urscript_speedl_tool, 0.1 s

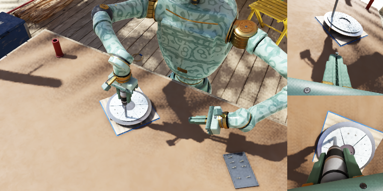R -81 804 701, 0 100 -1, -87 1 50, 33. L 207 876 638, -84 43 32, 30 -10 95, 2. Base. Camera 976, 0 75 66, 100 0 0

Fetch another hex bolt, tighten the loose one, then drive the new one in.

speedl(in_tool([0.000, 0.000, 0.000, 0.00, 0.00, 0.00]), a=5) # right
rq_move(202) # right
speedl(in_tool([0.079, 0.097, 0.124, -0.05, 0.68, 0.19]), a=5) # left
rq_move(248) # left
set_base([0.000, 0.000, 0.00])
